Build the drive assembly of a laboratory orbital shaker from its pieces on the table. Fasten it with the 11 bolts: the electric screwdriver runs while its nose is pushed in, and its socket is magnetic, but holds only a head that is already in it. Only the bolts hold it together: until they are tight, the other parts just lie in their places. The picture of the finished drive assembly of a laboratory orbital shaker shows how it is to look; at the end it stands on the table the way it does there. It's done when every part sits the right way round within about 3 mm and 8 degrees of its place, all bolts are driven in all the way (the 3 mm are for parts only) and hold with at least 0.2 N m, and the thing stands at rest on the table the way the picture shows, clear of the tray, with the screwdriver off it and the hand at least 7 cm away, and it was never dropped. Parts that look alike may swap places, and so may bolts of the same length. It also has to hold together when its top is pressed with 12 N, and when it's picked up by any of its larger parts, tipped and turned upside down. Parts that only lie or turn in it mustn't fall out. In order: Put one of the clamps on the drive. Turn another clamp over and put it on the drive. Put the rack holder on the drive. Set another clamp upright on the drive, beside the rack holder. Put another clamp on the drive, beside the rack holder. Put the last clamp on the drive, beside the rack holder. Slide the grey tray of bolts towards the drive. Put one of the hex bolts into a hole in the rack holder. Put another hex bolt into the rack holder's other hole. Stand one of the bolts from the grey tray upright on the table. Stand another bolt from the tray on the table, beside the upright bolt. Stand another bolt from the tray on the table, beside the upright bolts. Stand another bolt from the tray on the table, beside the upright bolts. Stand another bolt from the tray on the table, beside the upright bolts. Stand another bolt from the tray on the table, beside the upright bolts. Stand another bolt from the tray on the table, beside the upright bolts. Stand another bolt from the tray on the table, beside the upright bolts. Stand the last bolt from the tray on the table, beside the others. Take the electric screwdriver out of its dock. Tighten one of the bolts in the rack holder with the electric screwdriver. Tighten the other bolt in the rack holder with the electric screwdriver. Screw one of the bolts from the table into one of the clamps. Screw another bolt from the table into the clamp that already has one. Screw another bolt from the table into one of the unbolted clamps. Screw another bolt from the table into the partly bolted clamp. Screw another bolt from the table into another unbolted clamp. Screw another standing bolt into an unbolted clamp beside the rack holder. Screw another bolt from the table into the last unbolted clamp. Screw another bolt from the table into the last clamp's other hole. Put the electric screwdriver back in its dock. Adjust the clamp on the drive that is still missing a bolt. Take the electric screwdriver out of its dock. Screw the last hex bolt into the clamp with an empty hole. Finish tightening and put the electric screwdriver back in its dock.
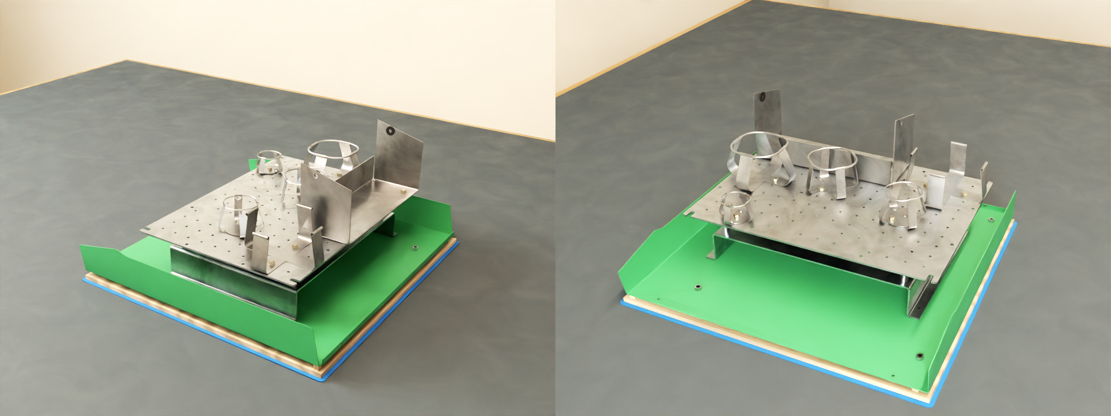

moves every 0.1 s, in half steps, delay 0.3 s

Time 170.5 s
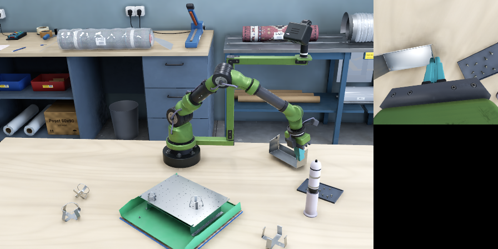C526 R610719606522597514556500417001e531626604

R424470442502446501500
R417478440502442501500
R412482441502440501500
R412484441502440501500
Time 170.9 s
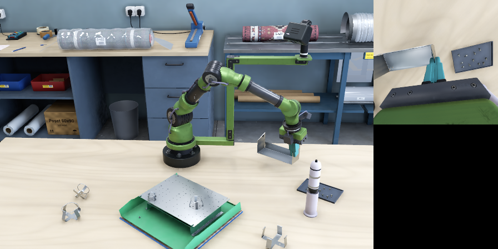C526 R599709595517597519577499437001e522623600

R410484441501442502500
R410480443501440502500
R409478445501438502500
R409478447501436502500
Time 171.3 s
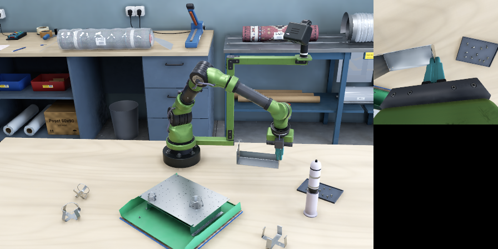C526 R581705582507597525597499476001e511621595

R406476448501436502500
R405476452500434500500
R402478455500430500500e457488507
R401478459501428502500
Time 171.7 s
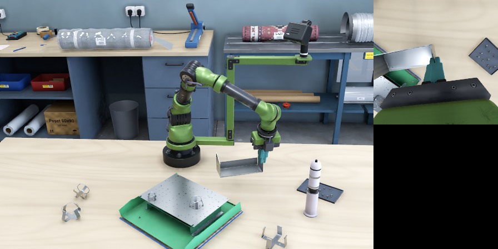C526 R561700571494597525597500522001e502620593

R401478459501428504500
R402478465499428504500
R401480476499428502500
R401482490499426502500
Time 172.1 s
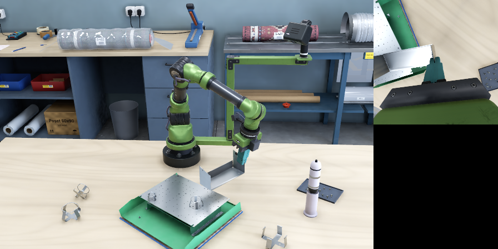C526 R541695561483597519574499568001e493617595

R401486505499426502500
R406490520499428502500
R406496535499428502500
R408498544499430502500
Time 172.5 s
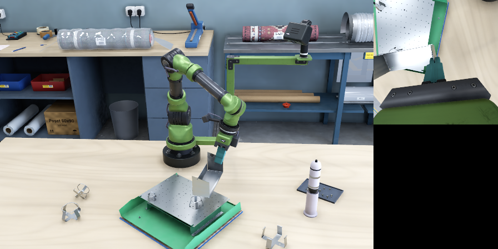C526 R520692557476597507528500596001e485611605

R411500545499430504500
R416500544499432504500
R422504543499438502500
R436518539498444501500
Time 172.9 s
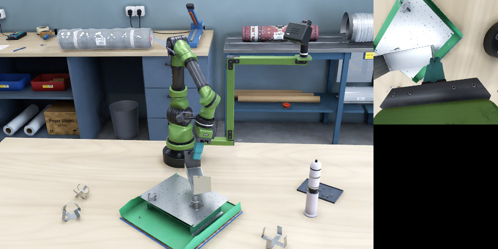C526 R500691565476597494475500597001e488603631

R452538531498452501500
R467548522499464502500
R480544513499480502500
R492528508500492500500
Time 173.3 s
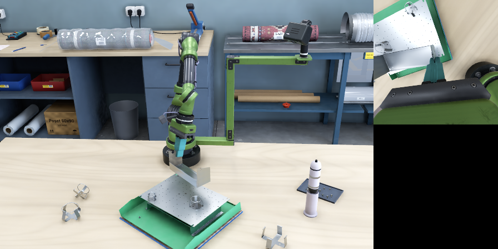C526 R485694574481597483436501577001e500605652

R497512503500498500500
hold
hold
R500498500498500499500
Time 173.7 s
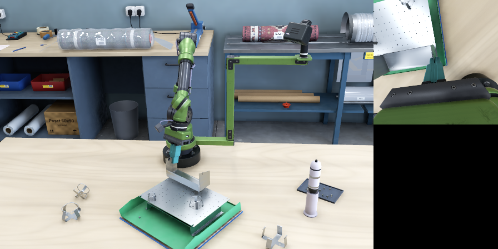C526 R481703576483597481426500567001e498604652

hold
hold
hold
hold
hold
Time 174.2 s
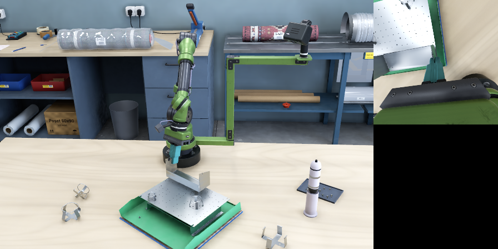C526 R481703576482597481426500567001e498604652

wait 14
R501508496
R501518496
R501514498498500499500
hold
R501500498
hold
hold
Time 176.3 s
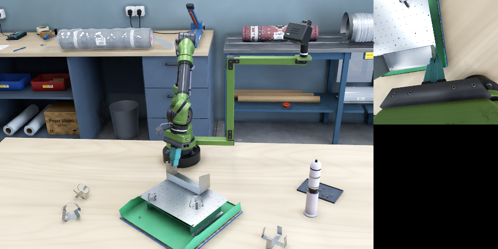C526 R481705576482597481426500567001e497604650

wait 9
R500500500
R500502500
R500504500
R502504501
hold
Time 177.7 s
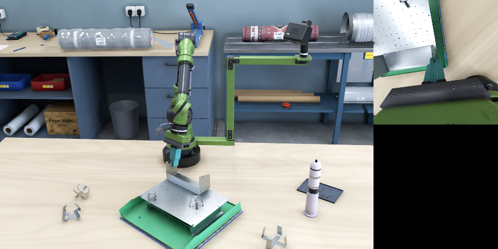C526 R481705576482596480426500567001e497604650

hold
hold
hold
Re486498496
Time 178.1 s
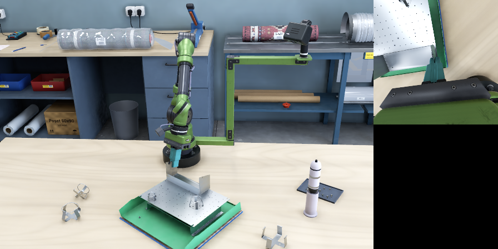C526 R481706576482596480426500567001e497604649

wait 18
R501502498500500500514
R501502498500500500508
hold
R501500498
hold
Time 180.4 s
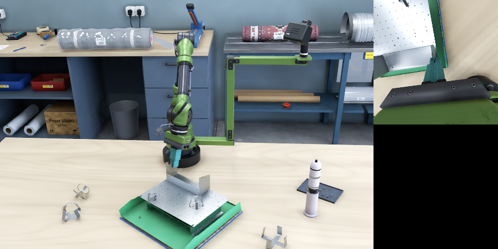C526 R481706576482596480426500567001e496604649

hold
hold
hold
hold
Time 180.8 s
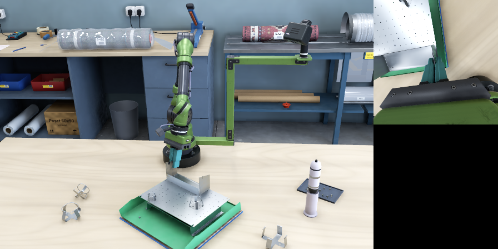C526 R481706576482596480426500567007e496604649

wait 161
R501494502
R501478502
R501460502501502498500
R498448501503508497500
R487450494505518495507
R470464480508532492500
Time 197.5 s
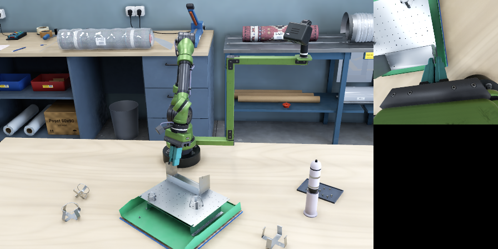C526 R481703576482596480426500567007e496604651

R454480465509546488516
R436492452510556484500
R426500443509562482524
R423504440508564479500
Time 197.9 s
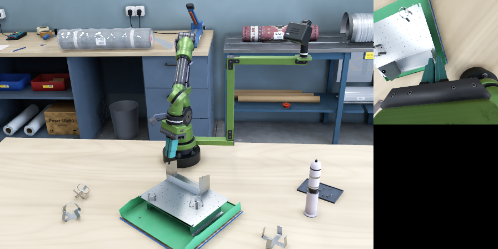C526 R477694573484598487439500579007e497604652

R421504446506566479509
R421504456502568478500
R425506472498570477509
R429510487496570476500
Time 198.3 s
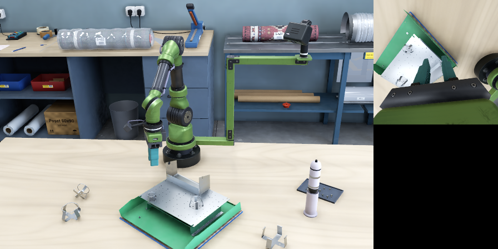C526 R461694561496600499481500598038e484603632

R431514504492570477508
R432516521489570478500
R430516529487570480506
R427516532484568481500
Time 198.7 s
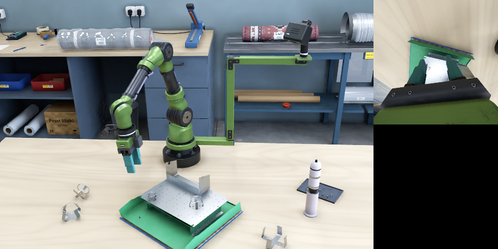C526 R445696556513599496533500595056e473606621

R423516531482568483503
R419514532479570486500
R415514533478570488500
R409514531477570492500e484504506
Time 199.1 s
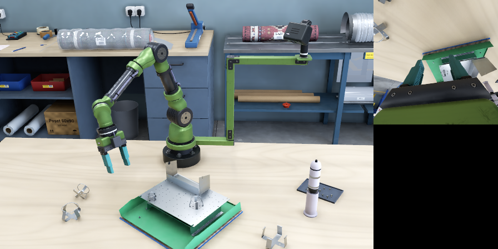C526 R429699563521595476575500566067e467607623

R407522531476568496500
R409534531478566498500e473510493
R415550533479560501500e465516482
R433566527483548502500e457524474
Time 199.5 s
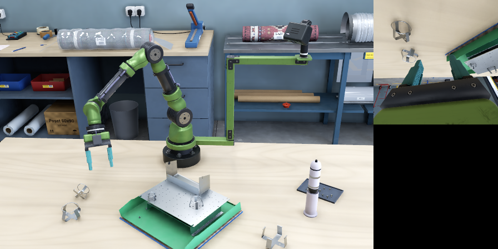C526 R410702569509587452598500519067e463607626

R451568522489536503500e455526474
R470554513493522502500
R486534505497510503500
R496514501
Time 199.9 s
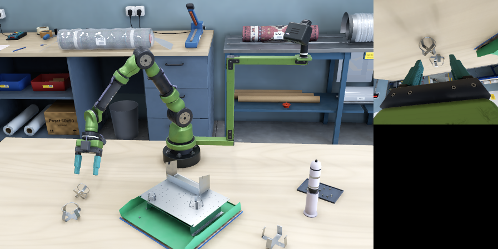C526 R394714576487580441598499478067e455611623

R500502500500500500500
hold
hold
hold
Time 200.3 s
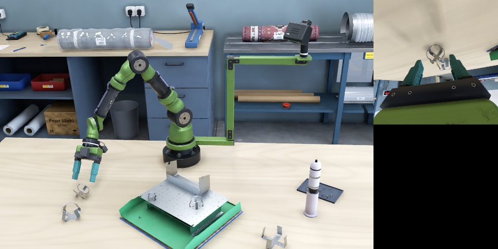C526 R391720577482578440596500471067e450615620

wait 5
R501502498
R499510496
R498522491
R497530489
R497534487
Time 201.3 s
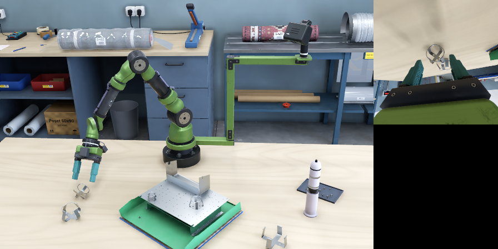C526 R391720577482578440596500471067e450615620

R499532489
R498524491
R497514495
hold
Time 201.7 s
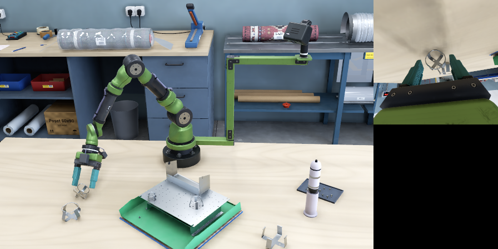C526 R391727575482578440596500471067e446618618

hold
hold
hold
hold
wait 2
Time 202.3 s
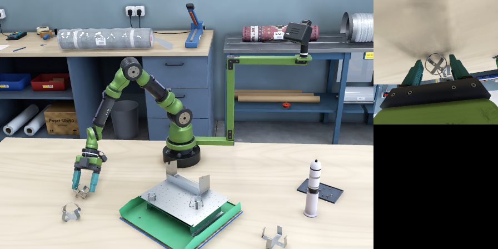C526 R390729574482578440596500471067e443620616

R500500500500500500460
R500500500500500500460
R500500500500500500460
hold
R500500500500500500460
R500500500500500500490
R500500500500500500490
R500500500500500500490
hold
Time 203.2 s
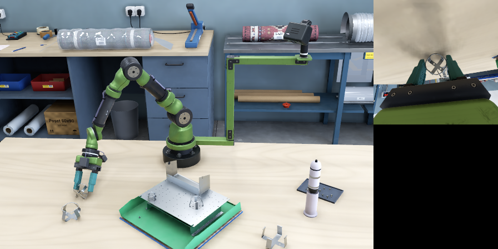C526 R390729574482578440596500471052e443620617

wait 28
R500494500
R498480499
R502464499504500499500
R511454499514500495500
R521460499525500492500
R528478503539500488500
R536496504548500484500
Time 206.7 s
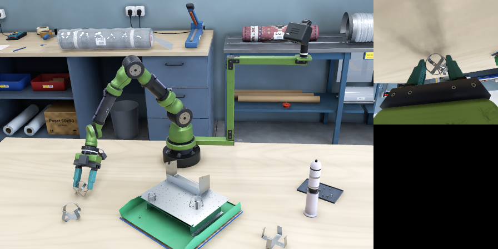C526 R390725574482579441596500471052e446618617

R542504505559500483500
R548506507565500480500e543526416
R549504509568500479500
R549502511570500479500
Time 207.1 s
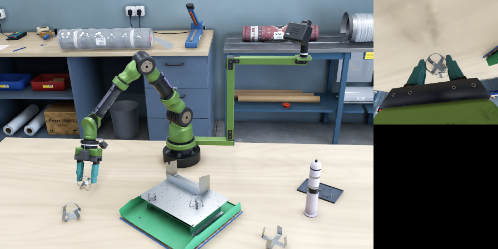C526 R396720574490592463596499472052e457614611

R549500511569500481500
R547498509567500481500
R546496506561502481500
R540500505555502482500
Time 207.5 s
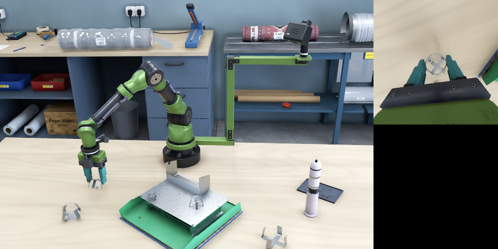C526 R406720576504599511596499472052e464621594

R534512505545500485500
R526522503534500488500
R516530500520500493500
R508526500511500497500
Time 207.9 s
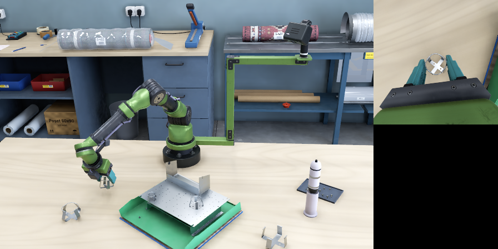C526 R416720577516583553596500471052e465634581

R504514501
hold
hold
hold
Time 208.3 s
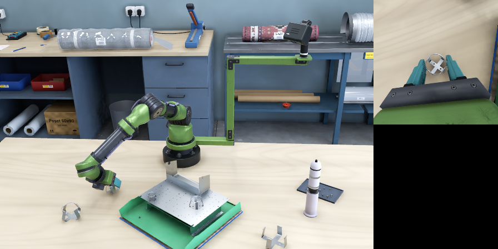C526 R420725578521571567596500471052e464644575

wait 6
R499506498
R497512497
R496512499
R498508499
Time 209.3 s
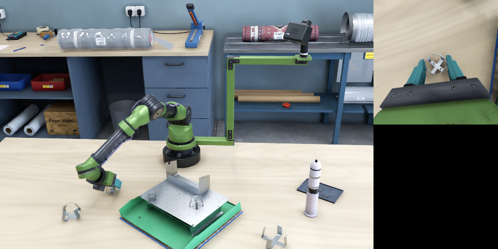C526 R420725578521571568596500471052e464644575

R498506499e503508495
hold
hold
hold
